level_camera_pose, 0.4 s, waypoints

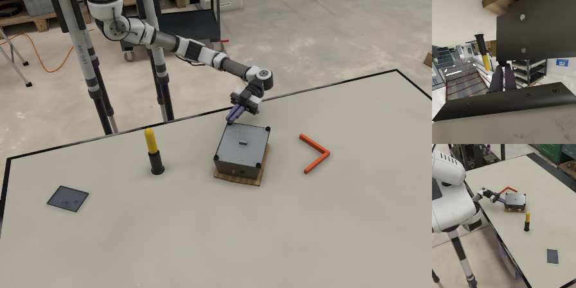R 22 843 948, -61 18 -77, 79 7 -61, 6. Base. Camera 954, -3 72 70, 100 4 0
R505711487439518423579507439006 B500500500

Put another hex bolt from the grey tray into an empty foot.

R505711487439518423579507439021
